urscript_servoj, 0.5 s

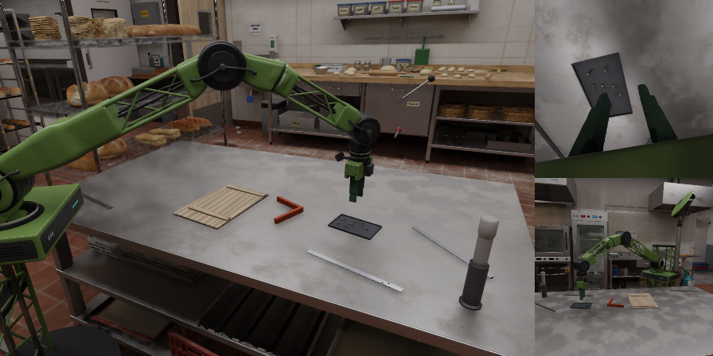R joints 0 62 60 0 58 46, 1106 9 80, -1 1 -100, 72 70 0, 42. Torso joints 622. Base. Camera 652 -1007 601, 14 92 -38, 99 -16 -3
servoj([-0.0079, 1.0831, 1.0413, 0.0067, 1.0208, 0.8057])
rq_move(153)
set_torso([0.622])
set_base([0.000, 0.000, 0.0000])

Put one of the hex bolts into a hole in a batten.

servoj([0.0020, 1.0540, 1.0875, 0.0067, 1.0034, 0.8004])
rq_move(85)
